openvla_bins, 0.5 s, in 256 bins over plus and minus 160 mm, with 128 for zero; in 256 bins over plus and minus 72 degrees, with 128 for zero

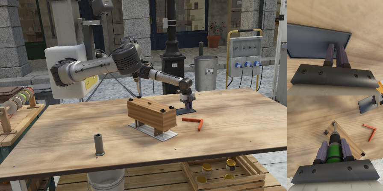R -54 -145 1372, 16 76 64, 98 -21 1, 33. L 315 81 1672, 19 92 34, 93 -28 26, 12. Base. Camera 629, -6 -95 -30

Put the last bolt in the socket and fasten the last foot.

128 128 128 128 128 128 1 128 123 123 131 164 141 32 128 128 128
